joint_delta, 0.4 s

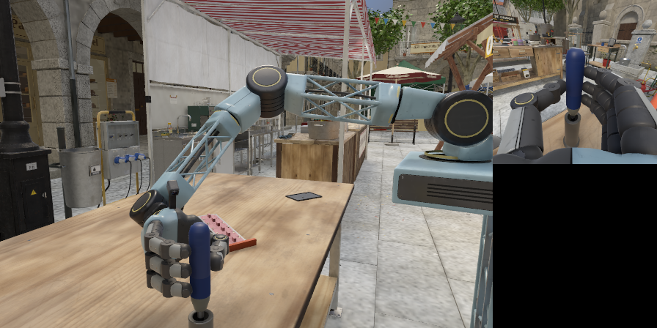R joints -14 78 46 80 38 74 -42, 390 648 944, -86 51 0, 51 86 0, 25, tips 0 -26 175, 30 22 178, 0 23 178, -30 23 178. Torso joints 514. Base. Camera 82 1012 1177, 51 -84 -16, -86 -52 0

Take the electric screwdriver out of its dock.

R514447526528517499533485t500525489i500488496m500487495r500484495 B500500500
